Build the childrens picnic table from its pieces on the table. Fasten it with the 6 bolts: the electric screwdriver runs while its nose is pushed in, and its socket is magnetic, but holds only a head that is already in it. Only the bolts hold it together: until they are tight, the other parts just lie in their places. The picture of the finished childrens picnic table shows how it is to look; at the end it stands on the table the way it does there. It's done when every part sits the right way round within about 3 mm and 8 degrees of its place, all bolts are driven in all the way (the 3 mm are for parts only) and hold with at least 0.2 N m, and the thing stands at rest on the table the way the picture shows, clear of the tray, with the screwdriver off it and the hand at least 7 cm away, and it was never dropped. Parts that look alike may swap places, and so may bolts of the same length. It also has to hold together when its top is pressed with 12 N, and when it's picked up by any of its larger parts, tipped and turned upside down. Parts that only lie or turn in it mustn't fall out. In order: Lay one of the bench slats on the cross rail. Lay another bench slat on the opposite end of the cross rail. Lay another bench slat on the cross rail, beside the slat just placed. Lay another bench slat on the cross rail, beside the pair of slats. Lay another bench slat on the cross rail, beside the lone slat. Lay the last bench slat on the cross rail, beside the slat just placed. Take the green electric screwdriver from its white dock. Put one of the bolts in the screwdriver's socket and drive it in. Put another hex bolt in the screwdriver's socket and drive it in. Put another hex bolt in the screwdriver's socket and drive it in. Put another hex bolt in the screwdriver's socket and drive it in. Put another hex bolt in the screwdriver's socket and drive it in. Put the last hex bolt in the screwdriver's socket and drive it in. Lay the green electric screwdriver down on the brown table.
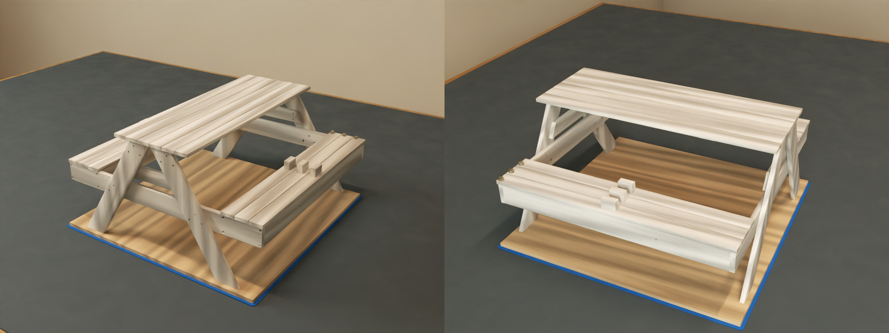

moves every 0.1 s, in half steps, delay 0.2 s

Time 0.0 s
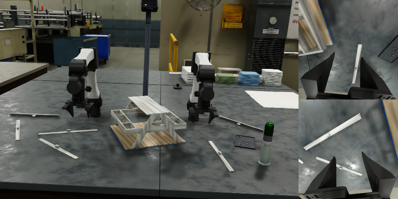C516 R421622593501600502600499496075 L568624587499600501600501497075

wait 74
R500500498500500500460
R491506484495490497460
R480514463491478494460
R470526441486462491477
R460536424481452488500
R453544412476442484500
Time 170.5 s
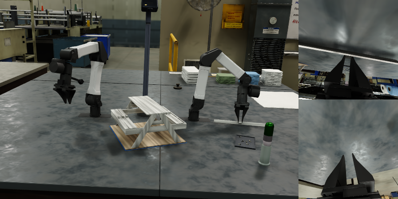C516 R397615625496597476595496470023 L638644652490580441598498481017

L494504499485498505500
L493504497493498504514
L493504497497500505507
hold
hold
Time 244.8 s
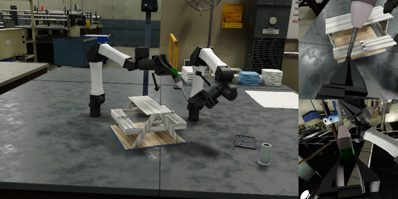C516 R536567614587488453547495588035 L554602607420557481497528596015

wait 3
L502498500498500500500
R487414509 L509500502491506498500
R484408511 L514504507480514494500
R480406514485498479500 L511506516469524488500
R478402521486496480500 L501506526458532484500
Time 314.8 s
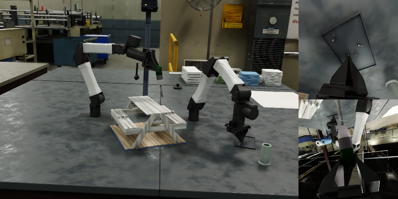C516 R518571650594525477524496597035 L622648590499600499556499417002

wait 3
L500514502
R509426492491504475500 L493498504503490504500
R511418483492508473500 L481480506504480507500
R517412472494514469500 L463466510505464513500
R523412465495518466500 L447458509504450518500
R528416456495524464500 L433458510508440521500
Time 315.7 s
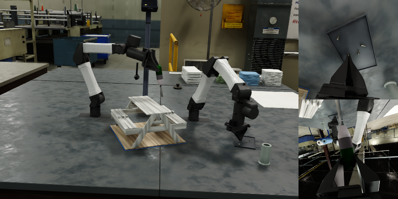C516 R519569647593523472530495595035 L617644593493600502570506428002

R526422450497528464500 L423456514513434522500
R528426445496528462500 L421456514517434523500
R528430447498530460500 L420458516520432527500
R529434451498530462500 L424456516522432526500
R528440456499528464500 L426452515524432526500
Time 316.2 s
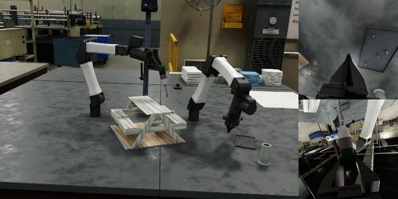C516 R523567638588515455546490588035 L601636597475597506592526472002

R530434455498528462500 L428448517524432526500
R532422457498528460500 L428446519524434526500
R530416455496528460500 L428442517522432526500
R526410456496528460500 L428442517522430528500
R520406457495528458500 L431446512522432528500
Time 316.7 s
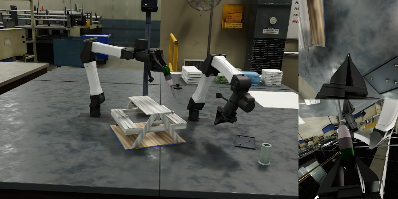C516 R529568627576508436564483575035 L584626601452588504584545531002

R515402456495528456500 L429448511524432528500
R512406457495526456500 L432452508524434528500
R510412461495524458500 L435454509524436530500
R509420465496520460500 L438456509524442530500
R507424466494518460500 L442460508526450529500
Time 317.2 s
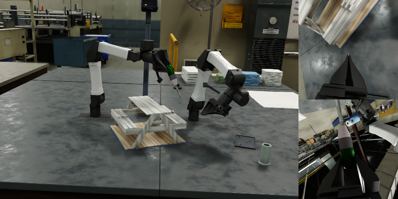C516 R532565618562502421577475559035 L568614603435575490542547578002

R508426472494516460500 L454466505524458526500
R512428477494512462500 L460472506519466523500
R518432488495506464500 L469474506514476518500
R520434498493500467500 L475476507511484512500
R514432499494498469500 L482484504506490507500
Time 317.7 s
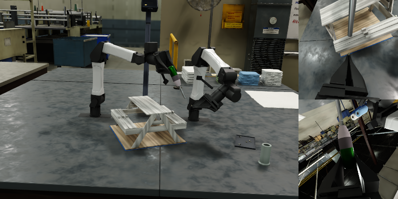C516 R535566613554498416580469552035 L557606605426564480503533594002

R506428501
hold
hold
L496496501
hold
L496496501
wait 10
L496496501498500502500
L496488499499500504500
L495482497501498506500
L497482496
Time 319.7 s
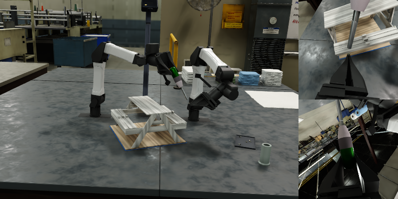C516 R536566613554497416579468552035 L556605606425563480500531595002

hold
hold
L497490496
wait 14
R498424500 L496488499499500504500
R494422501492500473500 L492486502500500508500
R495422505 L490484502502500510500
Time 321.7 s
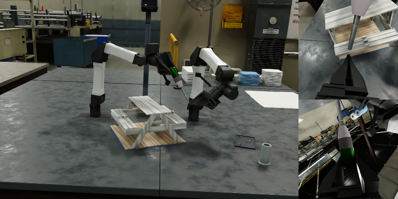C516 R536566612554497416579468552035 L556604606424562480499530595002

L490484502502500510500
R494424501 L490484502502500510500
R496428503493500475500 L490484500
R497432505 L490486502502500508500
R496436501493500477500 L492484502502500508500
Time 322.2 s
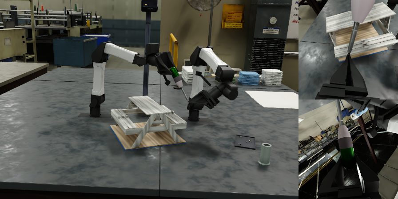C516 R536566613554497416579468552035 L554601606421558480497529596002

R498440500494500479500 L492482502500500508500
R500444502 L492480502500500510500
R498446500496500480500 L492480502
hold
hold
L492480502
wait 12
R500448502
R500454502494498483500 L494480499500498508500
R500460500497498486500 L495480495496498509500
R503462504
L493478495
L493478495496498509500
hold
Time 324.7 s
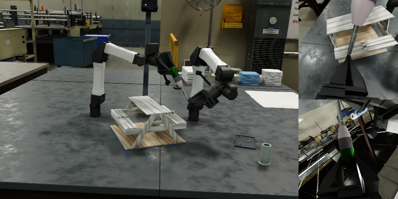C516 R536566613554497416579468552035 L554601606420557480497529596002

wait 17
R500468502492492491500 L491476498496498511500
R500476502487484497500 L488472502498500513500
R499480504484474499500 L488472502500500512500
R497482505482470502500
R497484505480468502500 L488472502
R497484505478466502500
R495484505478466502500
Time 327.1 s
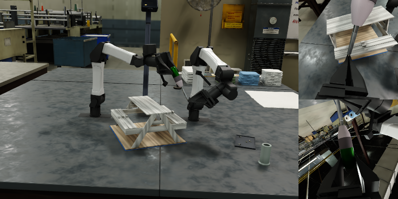C516 R536566613567493426571478567035 L554601606420557480497529596002

R495484505478466502500
R495484503480470502500
R496484503482474502500
R496484503485484499500
hold
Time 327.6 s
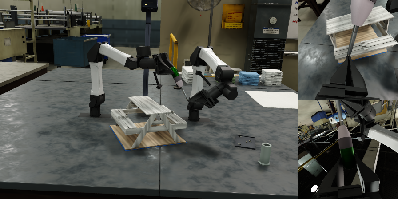C516 R536566614584489448552492585035 L554601606420557480497529596002

hold
R494482501495498495500
hold
hold
hold
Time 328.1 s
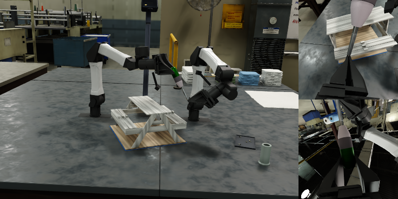C516 R537566614587489452547495588035 L554601606420556480497529596002

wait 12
R494480501
R494456501491500487500 L494482501500500508500
R492424502487500478500 L498494500500500502514
R491414504487500474500 L500498500500500500512
R491412504
hold
L500498500500502500500
R488408511487498476500 L508502498495506497500
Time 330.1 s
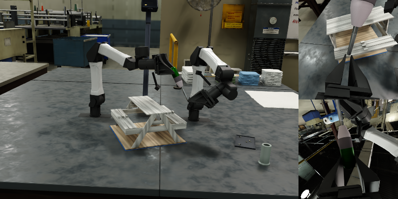C516 R536566614587488452548495588035 L554601606420557480497529596014

R482404522487496478500 L518508498489512494500
R474406534489494484500 L509516506480526492500
R469408547489492488500 L491520516474538491500
R469418559492490491500 L467524529469550490500
R469430570493486495500 L449528541465558491500
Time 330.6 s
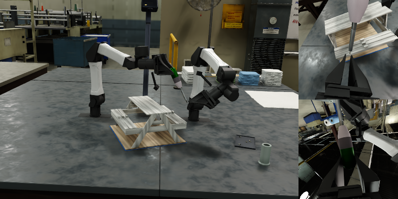C516 R534567617589495454546496589035 L554603608420558485512540591014

R466444572496486499500 L439530549464564493500
R462456573496486501500 L436532556462566495500
R462456573496486501500 L438530564461566498500
R465448570498488498500 L442528567461564500500
R469446566498488498500 L447524568460562504500
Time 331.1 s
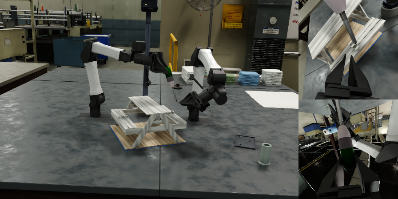C516 R528570632592510462538497592035 L542608618420559506550561561014

R469446559498490498500 L449520570460562506500
R474438550497492495500 L452516567463560510500
R478430543496492489500 L460512561466554511500
R485428536497494484500 L466510554472546512500
R491434526499496484500 L473508546476538511500
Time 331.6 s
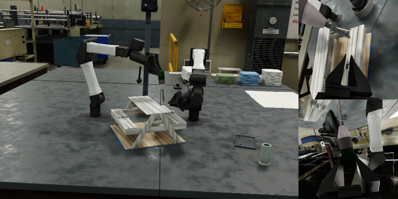C516 R520576647591530473530497595035 L529613634425560529564576510014

R502446518499498484500 L479508537482530512500
R511458512499500486500 L483506528486524509500
R516456507499502484500 L490504518489516508500
L494500509493508506500
R516452497496502482500
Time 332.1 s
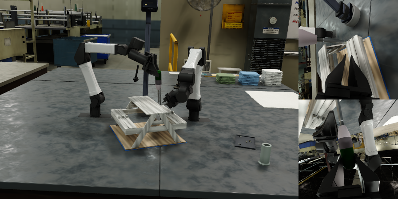C516 R518579653590537477526496596035 L524615643430560540557580481014

hold
hold
hold
hold
hold
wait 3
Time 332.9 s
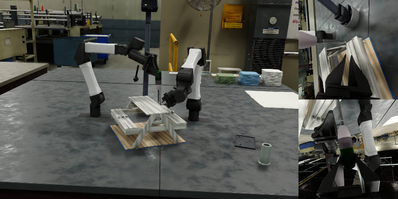C516 R518579653590537477527495596035 L524615643430560540557580480014

hold
hold
hold
hold
hold
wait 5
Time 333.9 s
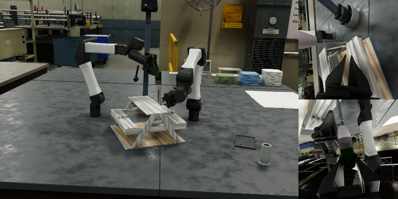C516 R518579653590537477527495596035 L524615644430560540557580480014

hold
hold
hold
hold
hold
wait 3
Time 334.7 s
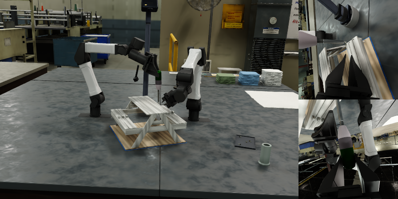C516 R518579653590537477527495596035 L524615644430560540557580480014

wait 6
R515454495
R513458495497500484500
R515462495497500486500
R518466496
R520466496497500486500
R519460494
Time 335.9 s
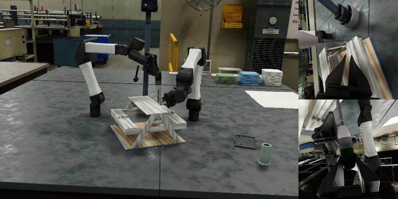C516 R518581653589539477526495596035 L524615644430560540557580480014

R519464494497500484500
R520470496497500486500
R520472496497500486500
R519470494
R519468494
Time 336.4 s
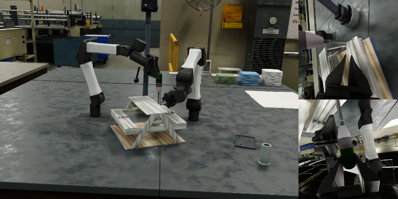C516 R519583652589541477527495596035 L524615644430560540557580480014

R522468496
hold
R519464494
hold
hold
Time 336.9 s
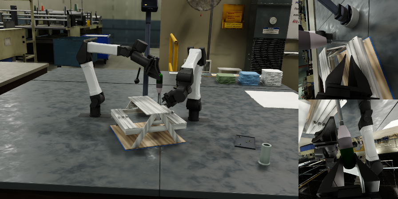C516 R520584652588542477527495596035 L524615644430560540557580480014

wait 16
R518456496
R516452497
R510444498496500480500
R506440499496500478500
R504438499
hold
hold
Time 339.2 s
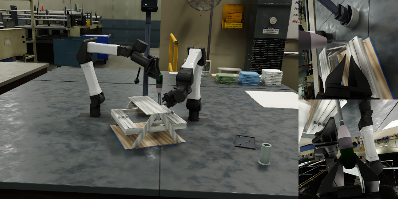C516 R520583653588542478527495596035 L524615644430560540557580480014

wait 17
R506442499
R508444498494500481500
R510446498492500481500
R509448496494500481500
hold
R510448498496500482500
hold
hold
R510446498
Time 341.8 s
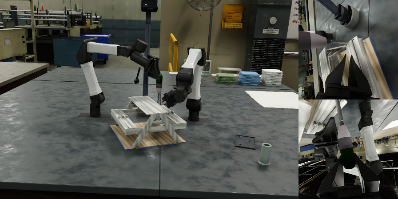C516 R519584652588542478527495596035 L524615644430560540557580480014

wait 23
R512452498
R518462496497500484500
R520468496497500486500
R521470494
R521470494
R522468496
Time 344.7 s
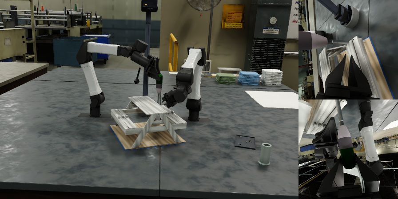C516 R520584652588542478527496596035 L524615644430560540557580480014

R519468494
R520468496497500484500
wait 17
R518470496497500486500
R516474499500500488500
R515476501502500489500
R515476503504500489500
R515474503506502489500
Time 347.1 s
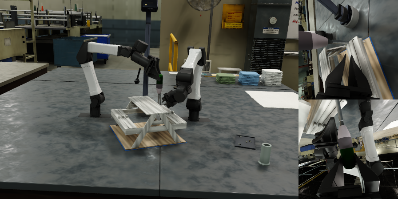C516 R520584653588542478526495596035 L524615644430560540557580480014

hold
R515476501502500489500
R514476497498498490500
R512476498496498491500
hold
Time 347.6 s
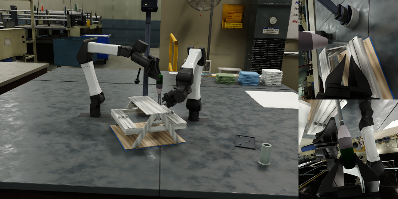C516 R520584652588542477528495596035 L524615644430560540557580480014

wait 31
R509486496499500494500
R505498497500500498500
R498520500502500508500
R488544500504500518500
R480568500507500525500
R472588504509500535500
R466602505510500539500
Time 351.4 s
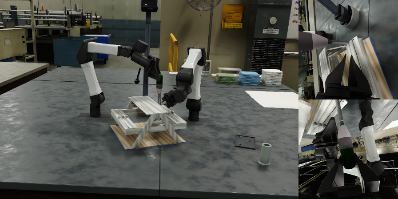C516 R520585652587543477527496596035 L524615644430560540557580480014

R460610506511500543500
R458610506511502545500
hold
R459610508
hold
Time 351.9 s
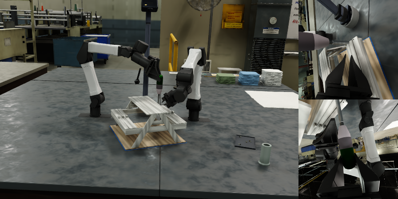C516 R520586652587544477528496596035 L524615644430560540557580480014

hold
hold
hold
R459608508
hold
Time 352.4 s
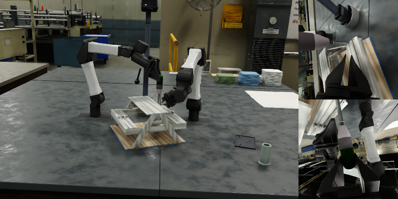C516 R520586652587544477528496596035 L524615644430560540557580480014

hold
hold
R459606508
hold
hold
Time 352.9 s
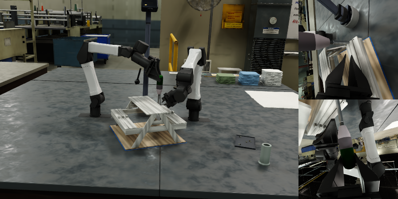C516 R520586652587544477527496596035 L524615644430560540557580480014

R459606508
R459606508
hold
R459608508
hold
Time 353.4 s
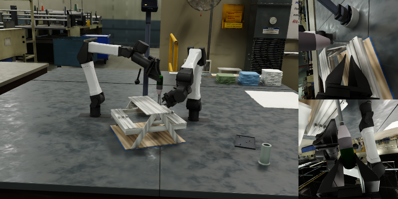C516 R520586652587544477528496596035 L524615644430560540557580480014

hold
hold
hold
hold
hold
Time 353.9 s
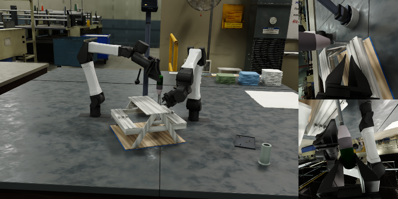C516 R520586652587544477528496596035 L524615644430560540557580480014

hold
R459606508
R467594507510500539500
R472580504508500531500
R475576507
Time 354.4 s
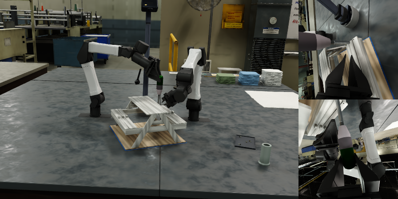C516 R520587652586545477528496596035 L524615644430560540557580480014

hold
hold
hold
hold
R478568504508502527500
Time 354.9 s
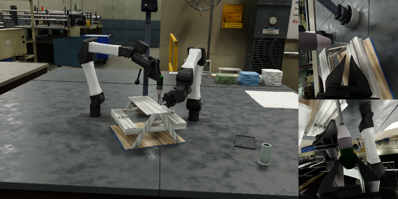C516 R520587652587545477527496596035 L524615644430560540557580480014

R486546501504502518500
R495522495502502508500
R503500493500502500500
R509474496498500490500
R515446495494500481500
